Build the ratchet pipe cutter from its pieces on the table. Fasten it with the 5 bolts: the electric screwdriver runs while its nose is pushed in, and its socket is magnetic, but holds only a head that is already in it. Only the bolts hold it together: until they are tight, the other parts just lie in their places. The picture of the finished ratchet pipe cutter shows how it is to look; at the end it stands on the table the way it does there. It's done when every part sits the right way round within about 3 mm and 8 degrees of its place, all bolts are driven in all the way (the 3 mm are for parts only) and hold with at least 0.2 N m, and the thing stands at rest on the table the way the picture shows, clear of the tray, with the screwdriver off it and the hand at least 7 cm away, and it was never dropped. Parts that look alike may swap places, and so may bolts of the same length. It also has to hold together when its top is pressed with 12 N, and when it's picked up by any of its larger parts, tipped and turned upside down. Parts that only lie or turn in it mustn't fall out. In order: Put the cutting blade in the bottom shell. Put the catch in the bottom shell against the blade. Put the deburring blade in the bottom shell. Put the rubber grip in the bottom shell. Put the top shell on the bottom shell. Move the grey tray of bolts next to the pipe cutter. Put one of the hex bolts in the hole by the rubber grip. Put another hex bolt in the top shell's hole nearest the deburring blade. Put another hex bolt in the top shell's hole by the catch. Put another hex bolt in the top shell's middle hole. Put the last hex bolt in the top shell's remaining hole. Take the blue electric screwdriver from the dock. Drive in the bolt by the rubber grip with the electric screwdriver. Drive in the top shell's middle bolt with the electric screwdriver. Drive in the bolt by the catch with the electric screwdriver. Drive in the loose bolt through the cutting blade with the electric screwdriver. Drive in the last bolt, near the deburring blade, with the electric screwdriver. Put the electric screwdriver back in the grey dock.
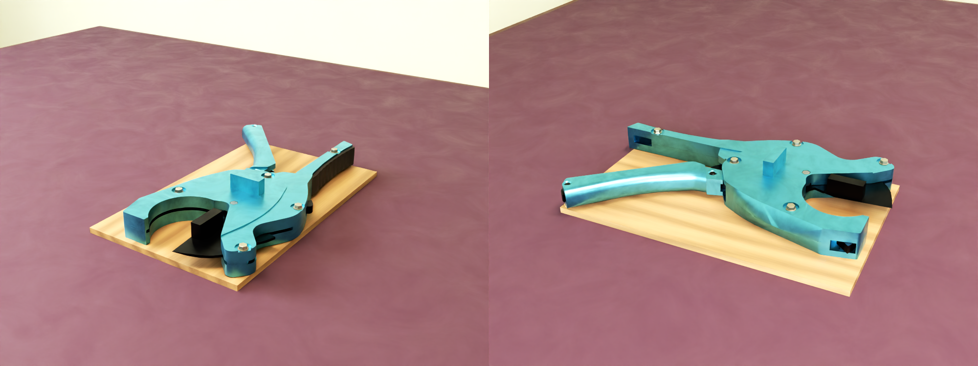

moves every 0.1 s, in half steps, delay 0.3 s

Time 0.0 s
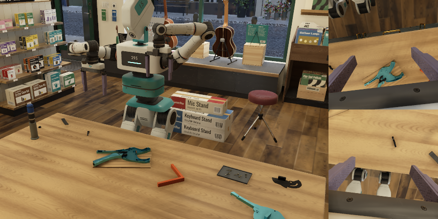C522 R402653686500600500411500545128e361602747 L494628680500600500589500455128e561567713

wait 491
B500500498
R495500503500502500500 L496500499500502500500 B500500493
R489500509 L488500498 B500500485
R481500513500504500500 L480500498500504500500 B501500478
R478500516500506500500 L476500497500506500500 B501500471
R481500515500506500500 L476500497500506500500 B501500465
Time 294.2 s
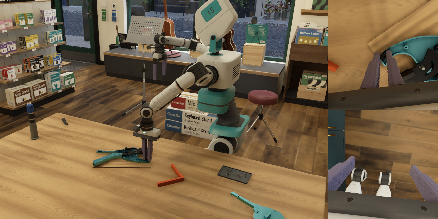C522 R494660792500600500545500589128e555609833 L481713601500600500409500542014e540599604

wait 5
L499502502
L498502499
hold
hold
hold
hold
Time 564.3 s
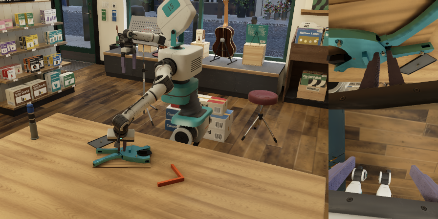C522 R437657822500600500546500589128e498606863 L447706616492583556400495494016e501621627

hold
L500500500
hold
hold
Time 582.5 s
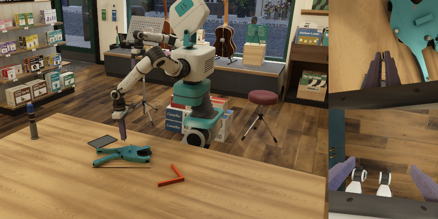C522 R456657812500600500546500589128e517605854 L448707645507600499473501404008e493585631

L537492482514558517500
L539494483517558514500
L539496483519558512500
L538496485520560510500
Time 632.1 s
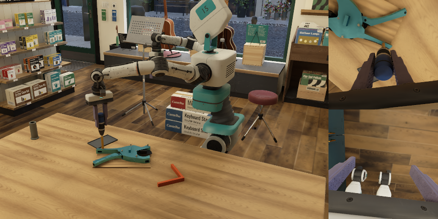C522 R488659798500600500548500588128e549607838 L421676623501600499416500445035e494599629

hold
L501516498
hold
L501516498
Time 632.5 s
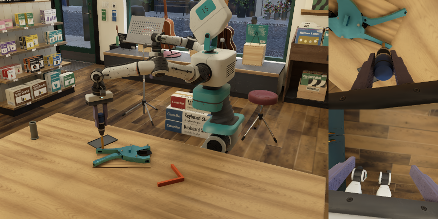C522 R488659798500600500548500588128e549607838 L421677623501600499416500445035e494599629

hold
L500516500
hold
L501516498
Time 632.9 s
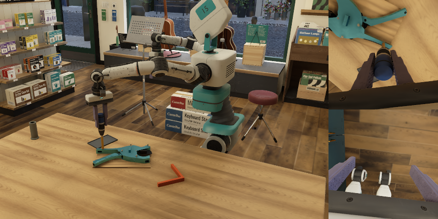C522 R488659798500600500548500588128e549607838 L421677623501600500416500445035e494599628

L501516498
L501518498
hold
hold
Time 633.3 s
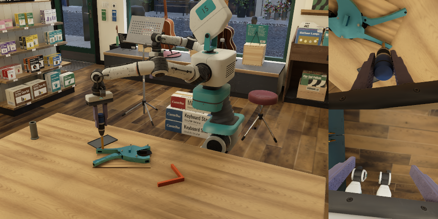C522 R488659798500600500548500588128e549607838 L421677623501600499416500445035e494599629

hold
hold
hold
hold
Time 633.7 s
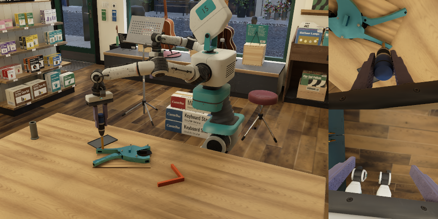C522 R488659798500600500548500588128e549607838 L421677623501600499416500445035e494599629

hold
hold
L503516499
hold
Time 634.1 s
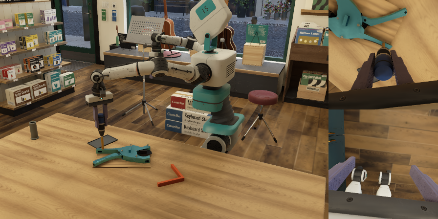C522 R488659798500600500548500588128e549607838 L421678623501600499416500445035e494599628

hold
hold
L500516500
hold
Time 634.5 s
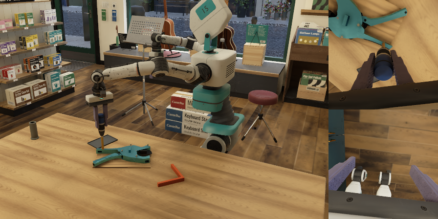C522 R488659798500600500548500588128e549607838 L421678623500600499417500445035e495599628

hold
hold
hold
hold
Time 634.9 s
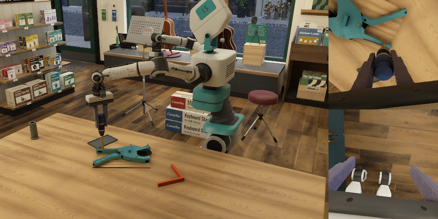C522 R488659798500600500548500588128e549607838 L421678623501600499417500445035e495599628

Le508562467
hold
hold
hold
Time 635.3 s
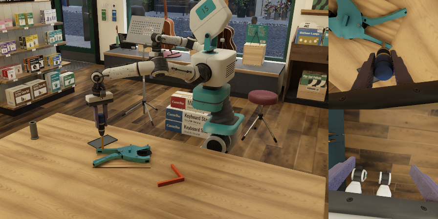C522 R488659798500600500548500588128e549607838 L421678623501600499416500445035e495599628

hold
hold
hold
hold
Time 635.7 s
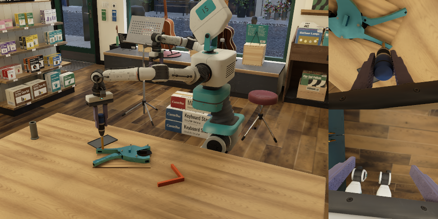C522 R488659798500600500548500588128e549607838 L421678623501600499416500445035e495606625

hold
hold
hold
hold
hold
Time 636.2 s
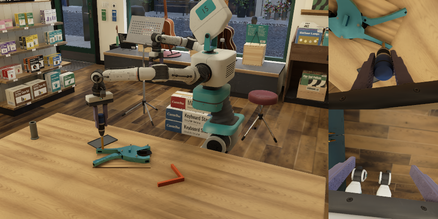C522 R488659798500600500548500588128e549607838 L421678623501600499416500445035e495606625

hold
hold
L501516498
hold
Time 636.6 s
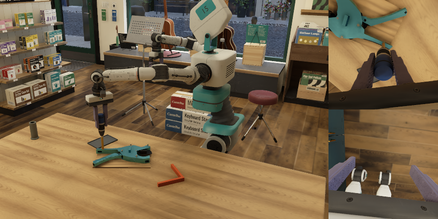C522 R488659798500600500548500588128e549607838 L421678623501600499416500445035e495606625

hold
hold
hold
hold
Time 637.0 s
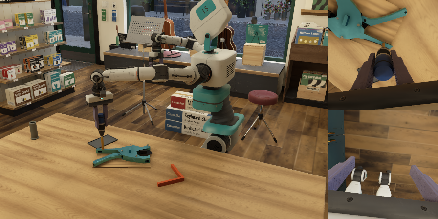C522 R488659798500600500548500588128e549607838 L421678623501600499416500445035e495606625

hold
hold
hold
hold
hold
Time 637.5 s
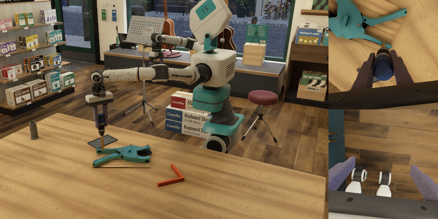C522 R488659798500600500548500588128e549607838 L421678623501600499416500445035e495606625

hold
hold
hold
hold
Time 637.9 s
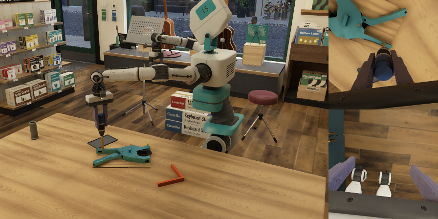C522 R488659798500600500548500588128e549607838 L421678623501600499416500445035e495606625

hold
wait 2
L503512499
L503508499
L503498499
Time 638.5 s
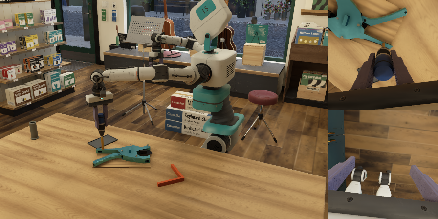C522 R488659798500600500548500588128e549607838 L421678623501600499416500445035e495606625

L503486499
L511478499
L522466497
L542466492
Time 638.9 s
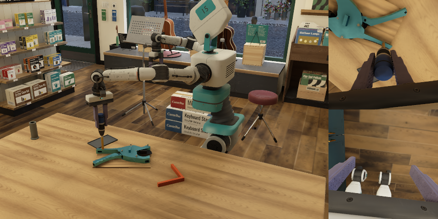C522 R488659798500600500548500588128e549607838 L421677623500600500416500445035e496606624

L558476489
L569486488503502499500
L573490490e532640470
Re500500500 L564496491e523608486
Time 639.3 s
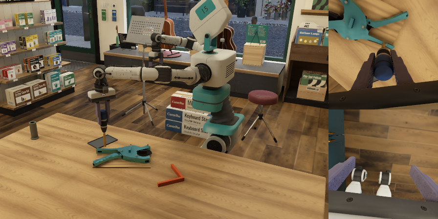C522 R488659798500600500548500588128e549607838 L426671622500600500416500445035e501607620

L555500484e530550486
L540496487e532508485
L530504493e525502487
L516502497
